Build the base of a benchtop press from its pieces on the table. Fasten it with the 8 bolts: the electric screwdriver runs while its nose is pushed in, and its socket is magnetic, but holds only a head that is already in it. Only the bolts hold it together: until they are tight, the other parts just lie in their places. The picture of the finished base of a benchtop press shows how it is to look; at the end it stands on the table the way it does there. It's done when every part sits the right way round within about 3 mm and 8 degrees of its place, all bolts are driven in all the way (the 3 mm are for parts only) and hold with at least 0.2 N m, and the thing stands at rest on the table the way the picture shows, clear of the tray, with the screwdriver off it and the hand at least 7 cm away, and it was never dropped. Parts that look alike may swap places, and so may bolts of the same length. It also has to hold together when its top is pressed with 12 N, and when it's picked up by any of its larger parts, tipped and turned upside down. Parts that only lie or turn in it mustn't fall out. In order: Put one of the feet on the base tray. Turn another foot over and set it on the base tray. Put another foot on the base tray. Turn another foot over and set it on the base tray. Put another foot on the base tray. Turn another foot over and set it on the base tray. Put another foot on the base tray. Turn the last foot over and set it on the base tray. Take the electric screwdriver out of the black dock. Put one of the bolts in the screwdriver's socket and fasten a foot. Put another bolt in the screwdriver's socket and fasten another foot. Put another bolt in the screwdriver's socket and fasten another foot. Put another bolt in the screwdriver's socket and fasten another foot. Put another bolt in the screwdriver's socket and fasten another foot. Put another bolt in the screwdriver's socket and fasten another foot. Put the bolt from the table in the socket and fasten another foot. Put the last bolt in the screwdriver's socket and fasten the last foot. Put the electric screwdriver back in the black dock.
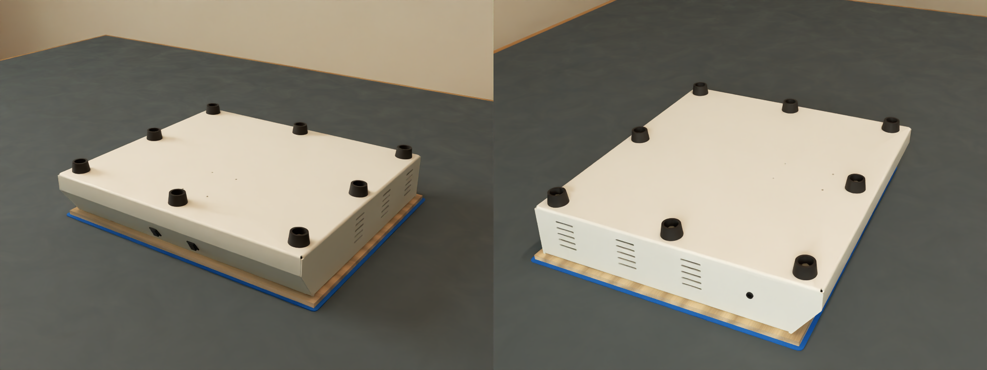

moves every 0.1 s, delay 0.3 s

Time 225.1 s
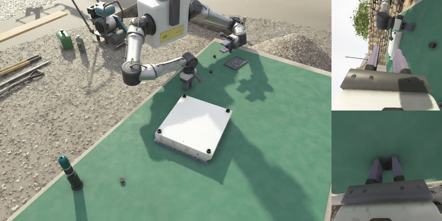C544 R533719521500600499435499424022e456674492 L587679566423499436499600500037e633692676

R500497500
R500490499
R500482496
R500476489500502500500
R499472480500504500500
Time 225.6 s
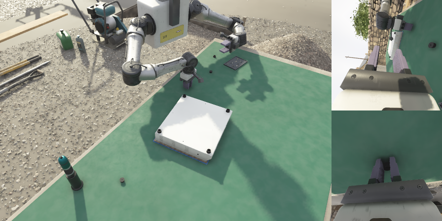C544 R533719521500600499435499424018e456673492 L587679566423499436499600500037e633692676

R499471471500506500500
R497471464500508501500
R495475459500509501500
R493482455500509500500
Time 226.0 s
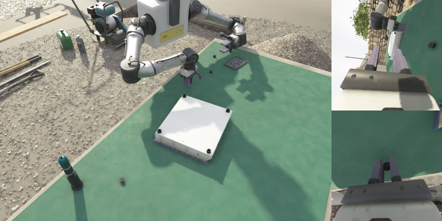C544 R533709516500600499433500426018e455668491 L587679566424499436499600500037e633692676

R491491453500509500500
R488497453499509500500
R485499452499509500500e488495501
R484499453499509500500
